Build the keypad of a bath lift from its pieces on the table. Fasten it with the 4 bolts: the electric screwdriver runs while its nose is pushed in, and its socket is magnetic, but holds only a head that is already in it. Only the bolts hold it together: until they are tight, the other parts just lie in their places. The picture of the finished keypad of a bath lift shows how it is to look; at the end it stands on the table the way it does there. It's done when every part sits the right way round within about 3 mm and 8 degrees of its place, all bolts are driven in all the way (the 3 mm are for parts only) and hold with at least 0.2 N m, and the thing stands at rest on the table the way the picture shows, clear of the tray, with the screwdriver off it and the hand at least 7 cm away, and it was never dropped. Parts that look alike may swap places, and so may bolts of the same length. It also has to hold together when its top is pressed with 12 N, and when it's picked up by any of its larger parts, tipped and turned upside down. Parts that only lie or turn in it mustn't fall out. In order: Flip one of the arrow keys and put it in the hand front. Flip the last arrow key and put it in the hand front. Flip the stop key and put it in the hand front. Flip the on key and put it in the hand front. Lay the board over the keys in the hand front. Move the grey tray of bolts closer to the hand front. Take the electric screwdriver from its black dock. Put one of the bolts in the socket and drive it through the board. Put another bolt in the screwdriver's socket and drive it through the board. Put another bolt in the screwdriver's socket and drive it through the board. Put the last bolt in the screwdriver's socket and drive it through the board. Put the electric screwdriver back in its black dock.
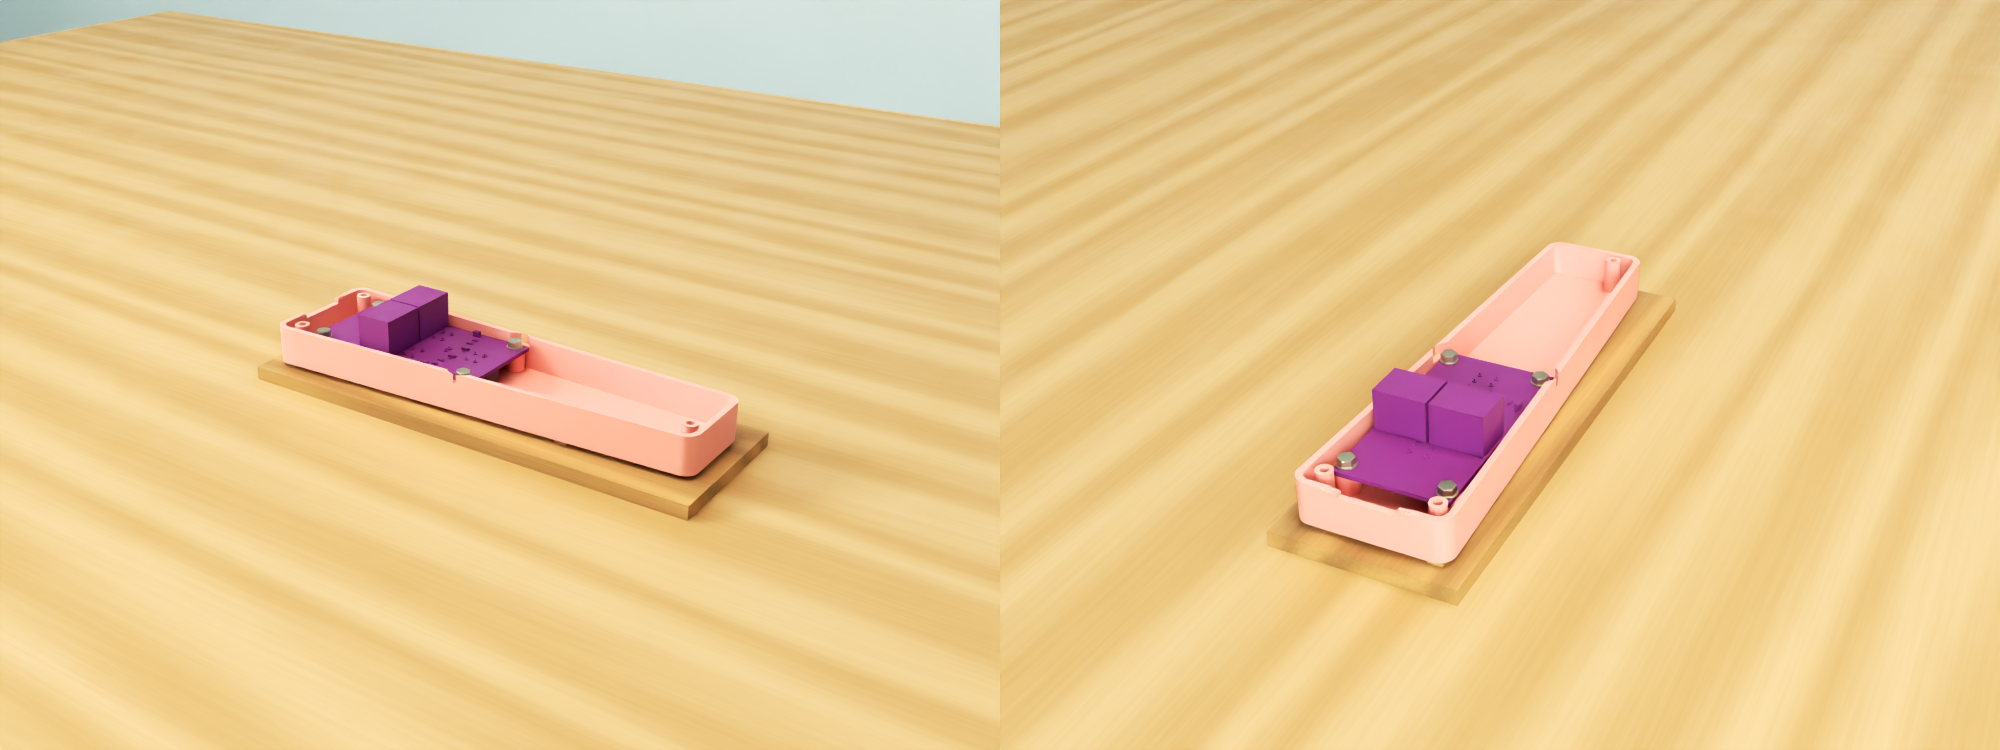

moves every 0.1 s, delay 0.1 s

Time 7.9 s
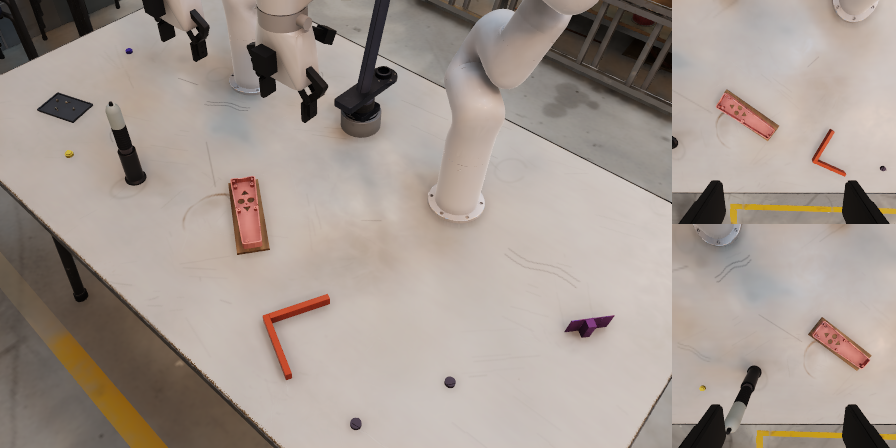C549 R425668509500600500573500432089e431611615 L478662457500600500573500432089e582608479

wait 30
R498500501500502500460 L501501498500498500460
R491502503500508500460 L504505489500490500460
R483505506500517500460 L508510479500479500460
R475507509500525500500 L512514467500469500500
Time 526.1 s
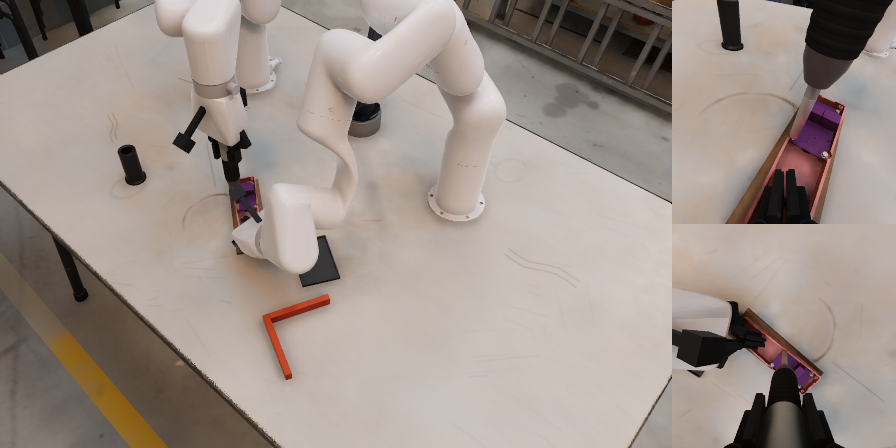C549 R445702471500600499421501562030e436610573 L452741459458556571578483560003e521623466

hold
hold
hold
hold
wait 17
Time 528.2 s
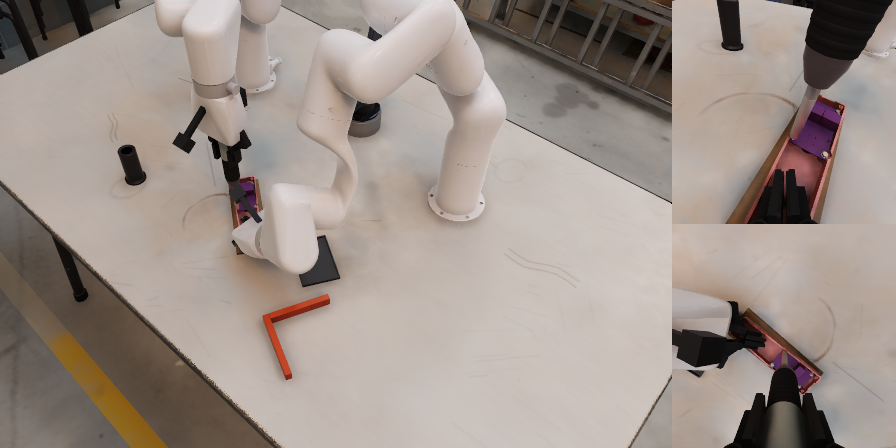C549 R445702471500600499421501562030e436610573 L452741459458556571578483560003e521623466

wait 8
R500500500
hold
R500501500
R500501500
R500501500
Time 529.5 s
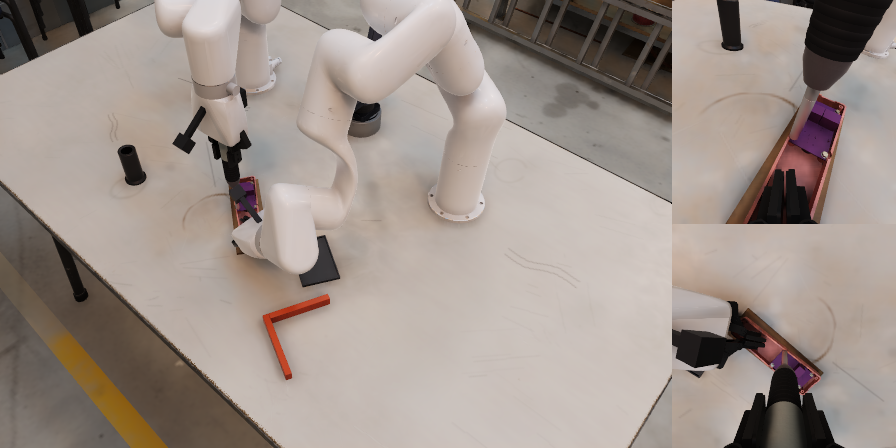C549 R445703471500600499421501562030e436610573 L452741459458556571578483560003e521623466

hold
hold
hold
hold
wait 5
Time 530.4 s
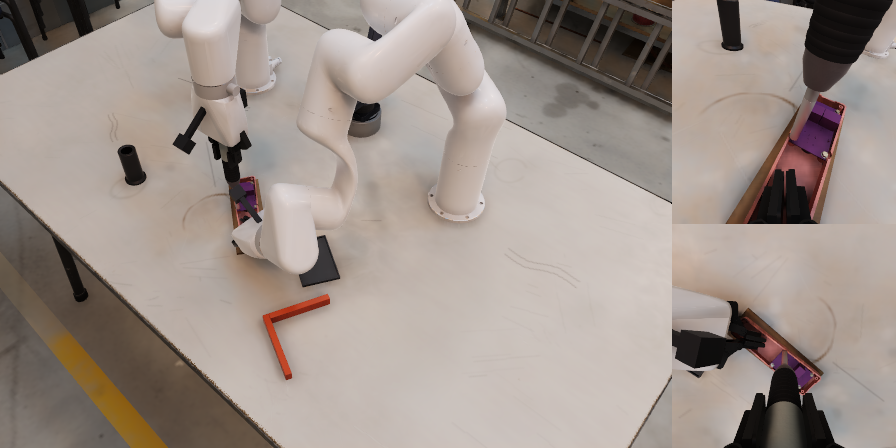C549 R445703471500600499421501562030e436610573 L452741459458556571578483560003e521623466

hold
hold
hold
hold
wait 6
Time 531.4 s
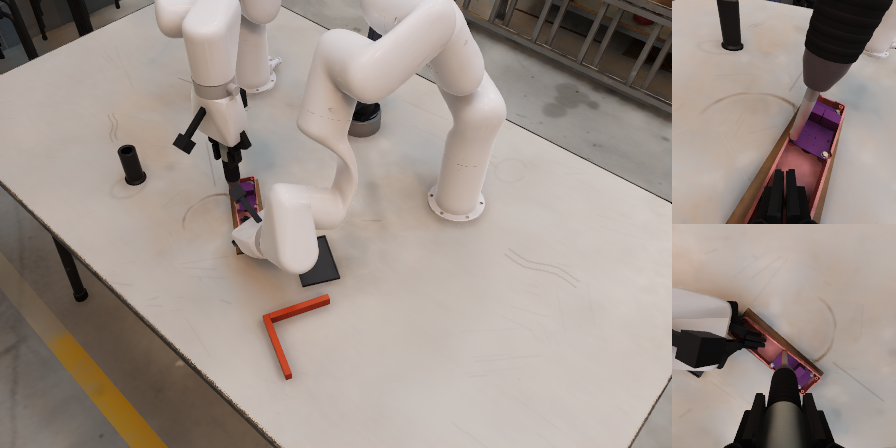C549 R445703471500600499421501562030e436610573 L452741459458556571578483560003e521623466

hold
hold
hold
hold
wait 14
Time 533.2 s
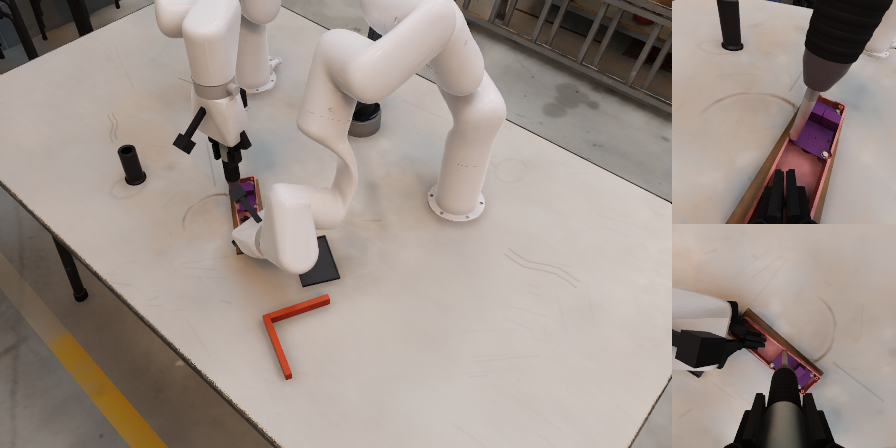C549 R445703471500600499421501562030e436610573 L452741459458556571578483560003e521623466

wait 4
R500501500
R500503500
R500504500
R500505500
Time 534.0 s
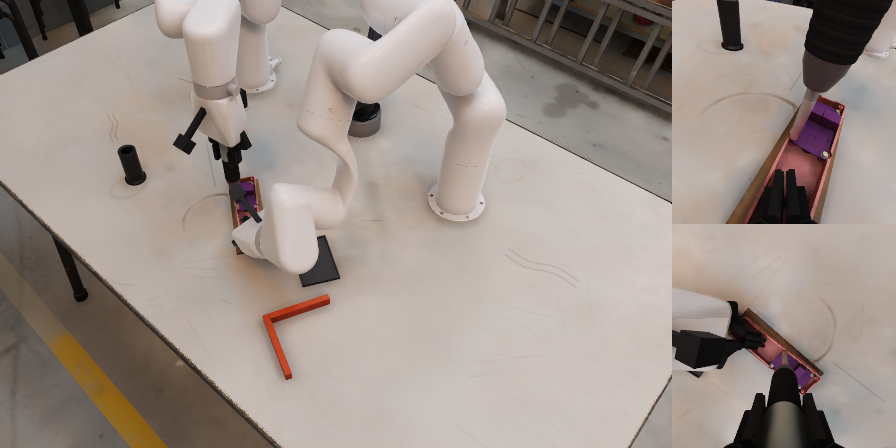C549 R445703471500600500421500562030e436610573 L452741459458556571578483560003e521623466

R500506500
R500506500
R500506500
R499506500
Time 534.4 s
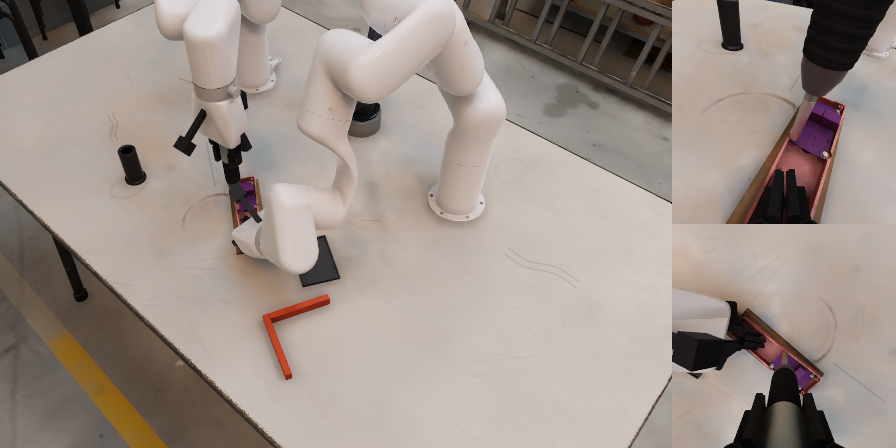C549 R446704471500600500421500562030e435610572 L452741459458556571578483560003e521623466

R499507501
hold
R500508501
hold
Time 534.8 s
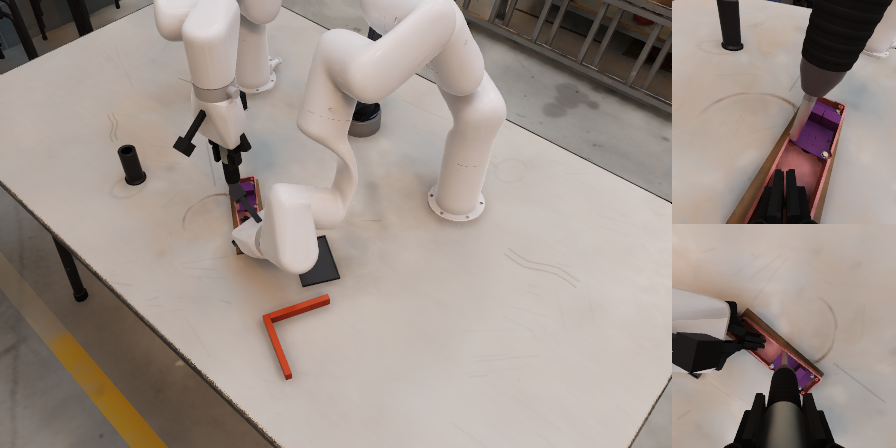C549 R445704471501600500421500562030e435610572 L452741459458556571578483560003e521623466

R500508501
hold
R499509501
hold
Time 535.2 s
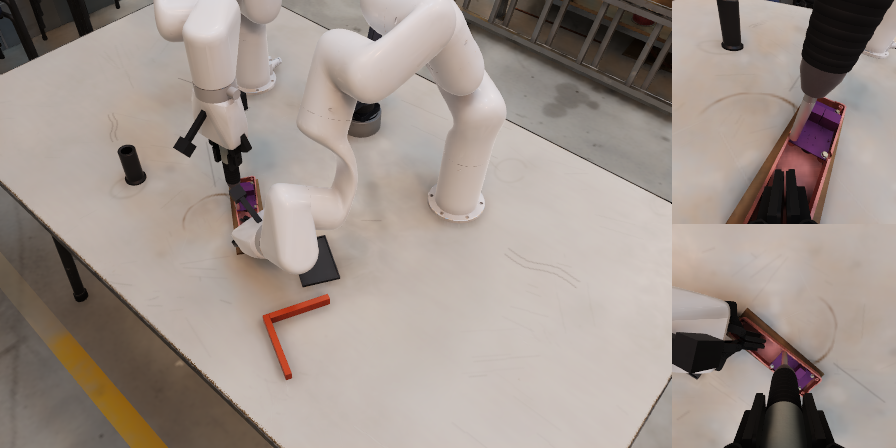C549 R445704471500600500421500562030e435610572 L452741459458556571578483560003e521623466

R499509501
hold
hold
hold
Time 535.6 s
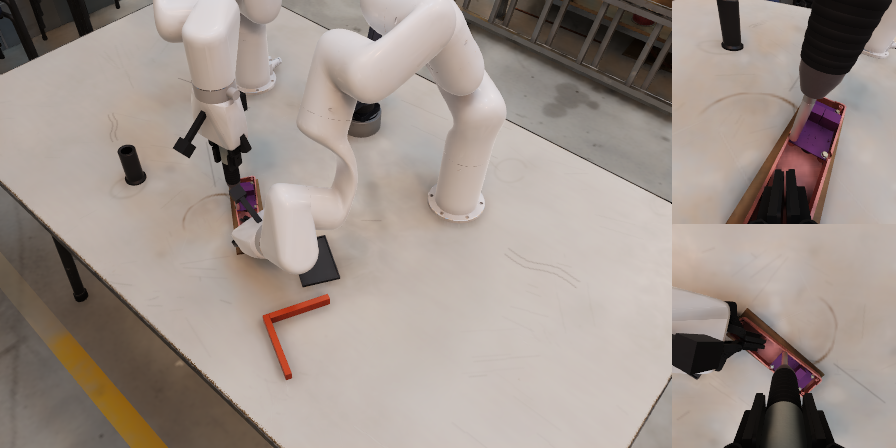C549 R445704471500600500421500562030e434610572 L452741459458556571578483560003e521623466

hold
hold
hold
hold
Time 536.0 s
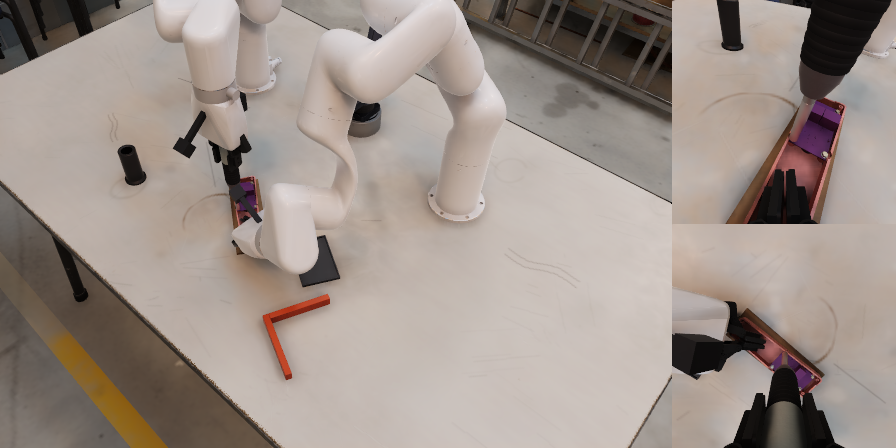C549 R445705471500600500421500562030e434610572 L452741459458556571578483560003e521623466

hold
hold
hold
hold
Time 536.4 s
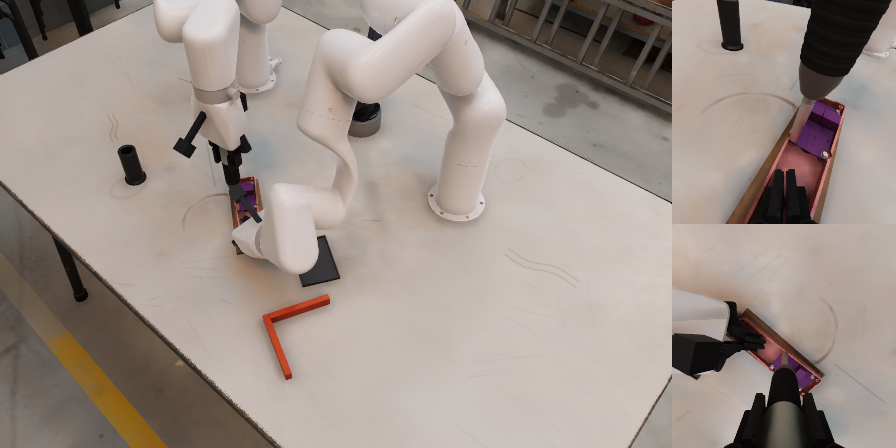C549 R445705471500600500421500562030e434610572 L452741459458556571578483560003e521623466

hold
hold
hold
hold
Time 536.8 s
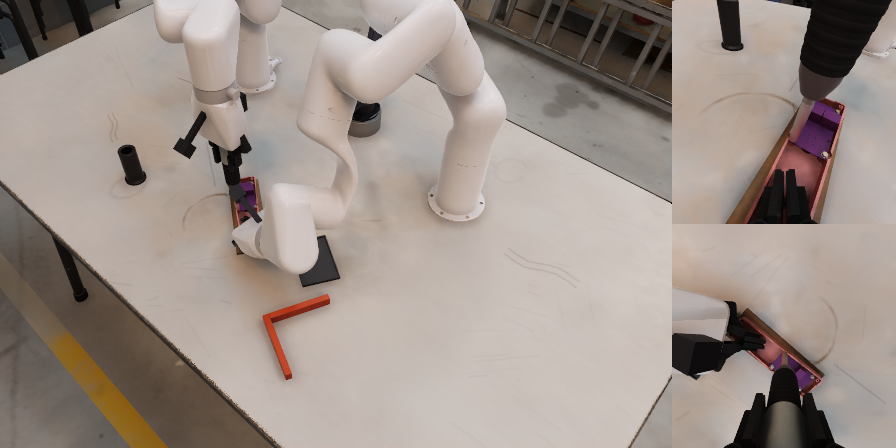C549 R445705471500600500420500561030e435610572 L452741459458556571578483560003e521623466

hold
hold
hold
hold
hold
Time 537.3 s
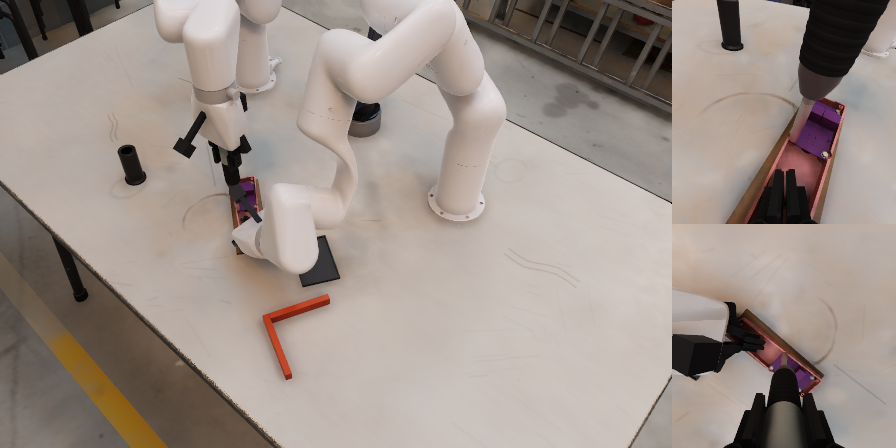C549 R445705471500600500421500562030e434610572 L452741459458556571578483560003e521623466

hold
hold
hold
hold
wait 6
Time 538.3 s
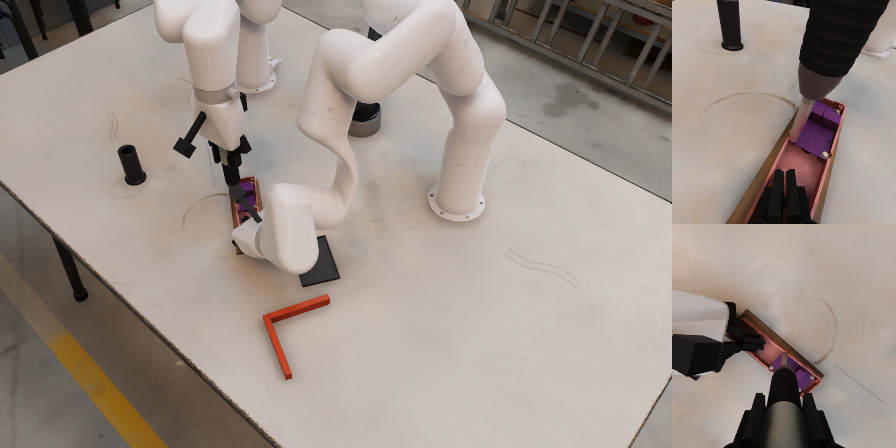C549 R445705471500600500421500562030e434610572 L452741459458556571578483560003e521623466

hold
hold
hold
hold
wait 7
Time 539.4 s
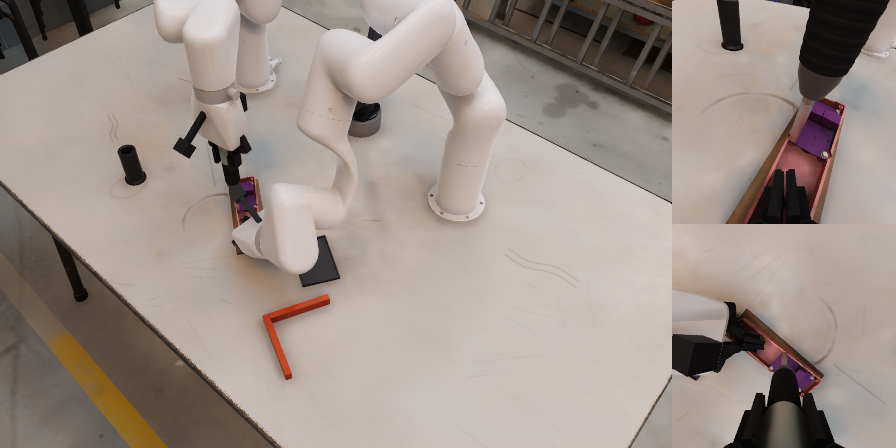C549 R445705471500600500421500562030e434610572 L452741459458556571578483560003e521623466

hold
hold
hold
hold
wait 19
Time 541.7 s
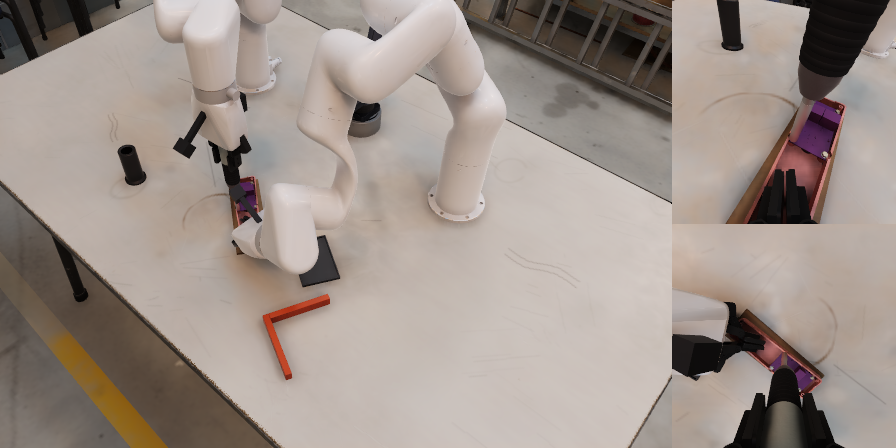C549 R445705471500600500421500562030e434610572 L452741459458556571578483560003e521623466

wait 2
R500504501
R500495501
R500483501
R500469502
R497457501499501500500
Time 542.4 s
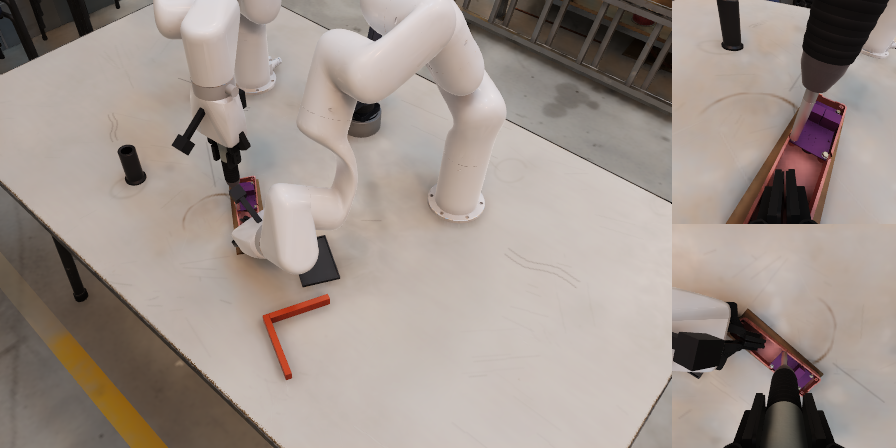C549 R445703471501600500421501562030e436610573 L452741459458556571578483560003e521623466

R487457505500505500500
R477466510501508500500 L502501501500500499506
R467473514500511500500 L504492498
R463481517500513500500 L506480493499499498524
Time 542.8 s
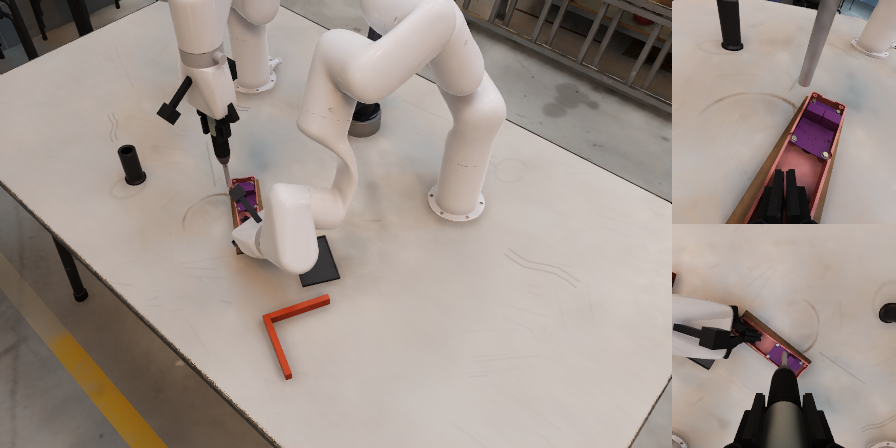C549 R440687474500600499425501566030e444608580 L452740459458556572578483559004e521623466

R460487519500512500500 L508467484497496493500
R460488517500510501500 L512463479496493486500
R459489518500508501500e512501506 L516465472494488479500
R458491519500508500500 L520470466491484475500
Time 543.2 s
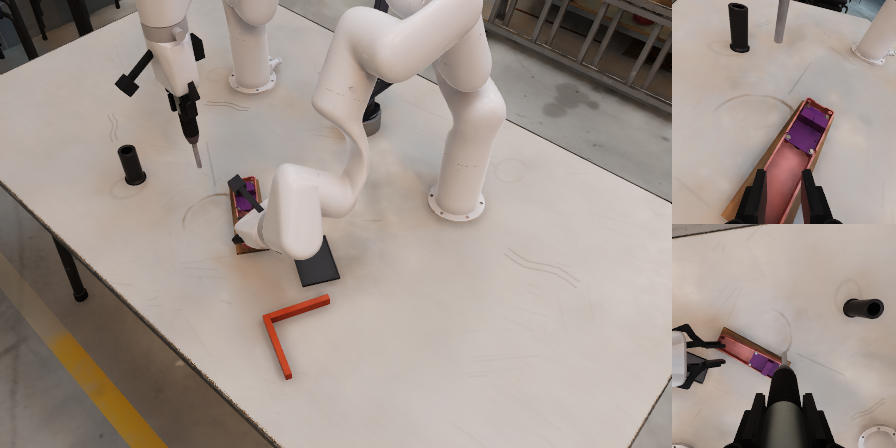C549 R424681481500600499437501578030e451607585 L456729454460562567573477564028e531616468

R458493519500507500500 L521472463489481473500
R460496519500506501500 L522474462488479473500
R459497519500505501500 L524474462487476474500
R458498519500506500500 L526476461485475476500
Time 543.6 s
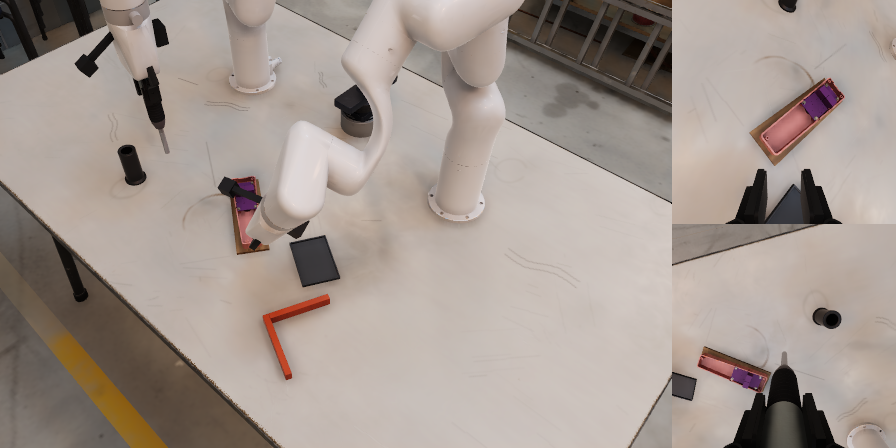C549 R407678489499600499445501584030e453608586 L464717439472583548542466584028e547609472

R459500519500505500500 L527479461484474478500
R461501517500504500500 L525482462484474480500
R467502515500504500500 L522484464484475483500
R475504512500503500500 L517488471486480487500
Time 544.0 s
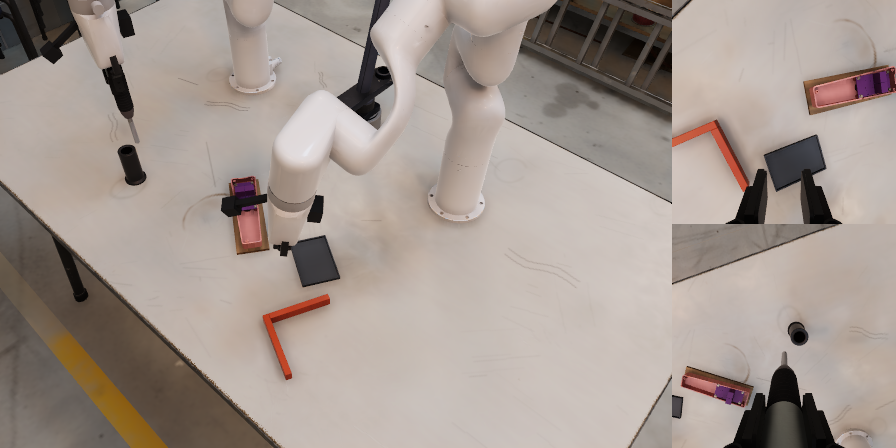C549 R390678497499600499451501587030e451607586 L475708422487597520498479598028e559607472

R486508506 L513491477488484490500
R493511503 L509494484491488493500
R498507501 L504497492
R500501500500501501500 L502499497498498499500
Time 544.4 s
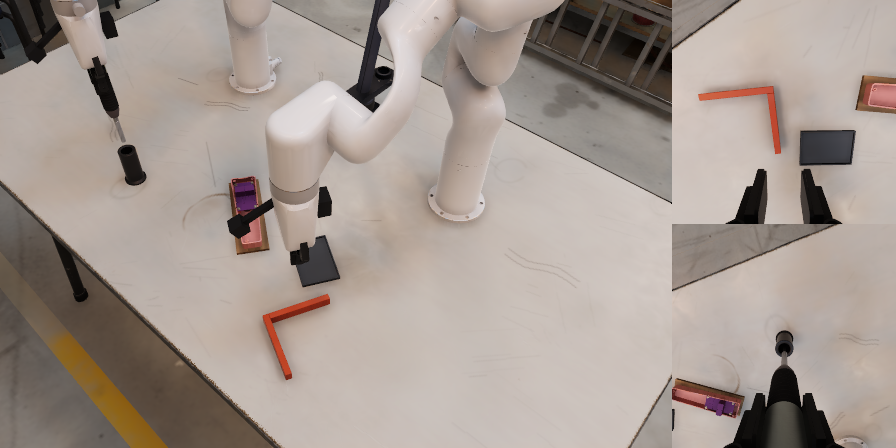C549 R383682501500600499454501589030e448607586 L481704413499600502472498596028e562607473

hold
R501499499500500500500 L500500500
hold
hold
